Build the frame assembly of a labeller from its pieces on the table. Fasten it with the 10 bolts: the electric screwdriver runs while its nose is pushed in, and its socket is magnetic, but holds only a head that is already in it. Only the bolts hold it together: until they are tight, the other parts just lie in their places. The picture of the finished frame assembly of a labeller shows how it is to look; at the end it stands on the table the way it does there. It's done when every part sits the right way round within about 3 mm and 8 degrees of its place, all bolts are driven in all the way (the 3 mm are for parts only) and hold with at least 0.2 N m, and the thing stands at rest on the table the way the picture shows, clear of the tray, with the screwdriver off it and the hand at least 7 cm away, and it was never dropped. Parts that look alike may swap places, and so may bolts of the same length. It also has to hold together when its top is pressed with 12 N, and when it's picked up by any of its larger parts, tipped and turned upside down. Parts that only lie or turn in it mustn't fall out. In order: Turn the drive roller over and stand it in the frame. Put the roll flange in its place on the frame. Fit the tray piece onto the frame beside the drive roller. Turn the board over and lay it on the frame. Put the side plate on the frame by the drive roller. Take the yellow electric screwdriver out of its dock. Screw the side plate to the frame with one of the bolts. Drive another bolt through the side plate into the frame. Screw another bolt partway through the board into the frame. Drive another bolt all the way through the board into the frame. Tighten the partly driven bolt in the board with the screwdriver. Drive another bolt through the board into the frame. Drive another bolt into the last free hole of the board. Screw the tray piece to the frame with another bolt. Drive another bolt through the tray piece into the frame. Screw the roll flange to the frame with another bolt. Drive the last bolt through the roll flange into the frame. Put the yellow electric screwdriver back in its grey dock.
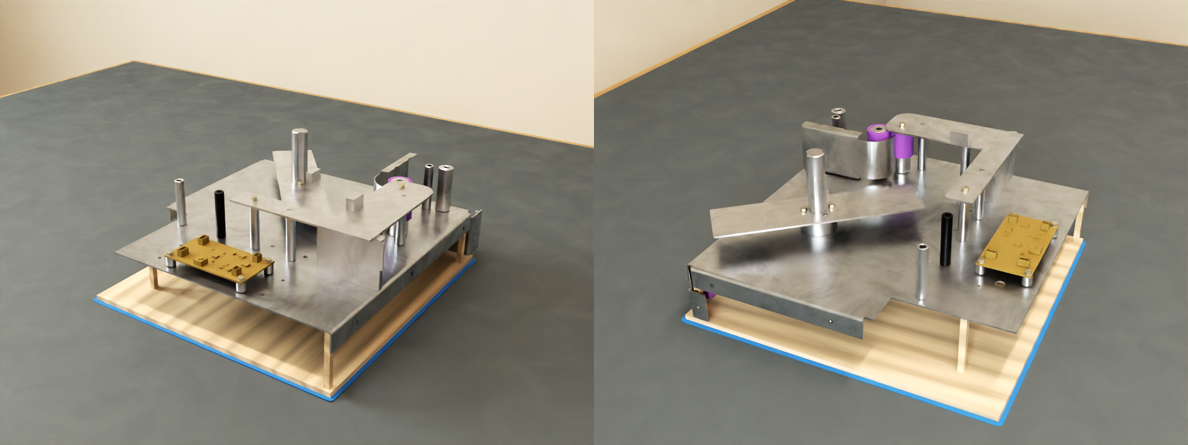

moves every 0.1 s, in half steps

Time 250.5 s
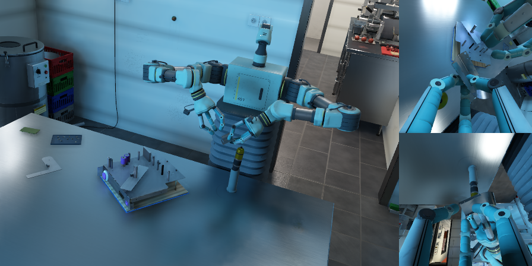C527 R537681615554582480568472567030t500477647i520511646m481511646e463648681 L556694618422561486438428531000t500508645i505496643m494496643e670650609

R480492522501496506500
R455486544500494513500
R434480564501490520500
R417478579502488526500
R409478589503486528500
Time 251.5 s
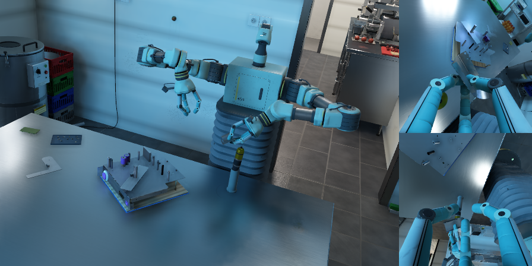C527 R508675641531594488564488576030t500477647i520511646m480511646e452637707 L556694618422561486438428531000t500508645i505496643m494496643e670650609

R405476590508484528500e487470579
R405476590508484528500
R404474589508484528500
R407478589508484528500
R414478586509484527500
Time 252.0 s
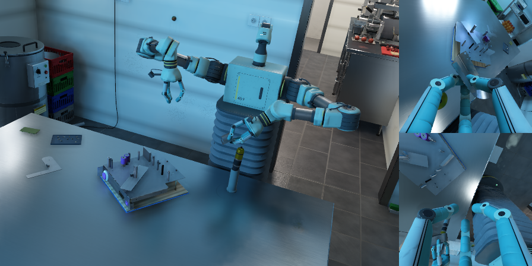C527 R485670662511599496555497583030t500477647i520511646m480511646e450632725 L556694618422561486438428531000t500508645i505496643m494496643e670650609

R431482570509488522500
R449484549507492517500
R471490527
R489492513503498505500
hold
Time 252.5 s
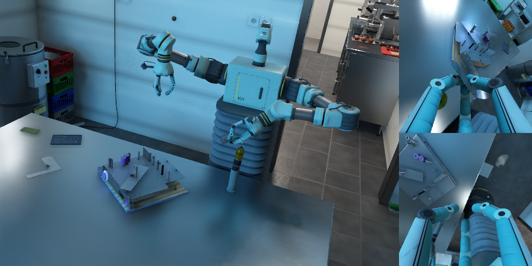C527 R474668672501600500551500586030t500477647i520511646m480511646e449632734 L556694618422561486438428531000t500508645i505496643m494496643e670650609

hold
hold
hold
hold
hold
B500499499
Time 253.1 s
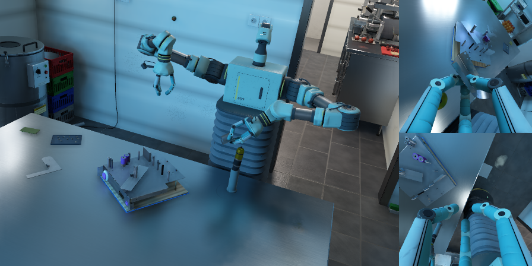C527 R474668672500600501550499586030t500477647i520511646m480511646e449631734 L556694618422561486438428531000t500508645i505496643m494496643e669650609

B500492496
R501498502 B501479491
B502464485
B502453479
B502446476
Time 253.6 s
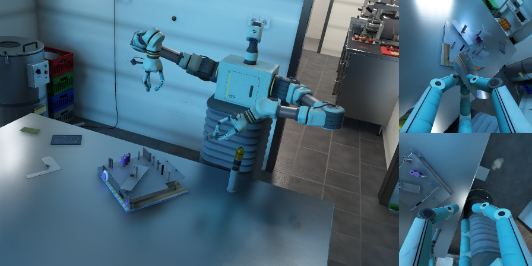C527 R457668683500600501555499584030t500477647i520511646m480511646e438632744 L536694625421561490440428534000t500508645i505496643m494496643e652650610

B502443475
B502444475
B502450477
B502459482
B501472488
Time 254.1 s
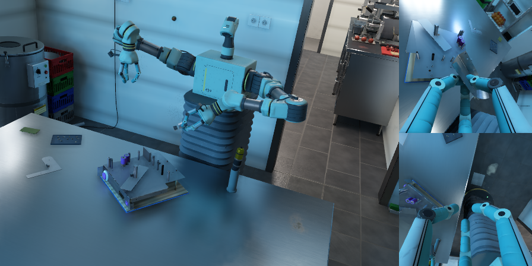C527 R429668703501600500561499579030t500477647i520511646m480511646e414631765 L503694638421561496442428539000t500508645i505496643m494496643e618650614

B501486493
B501491495
B503484493
B506470487
B508457481
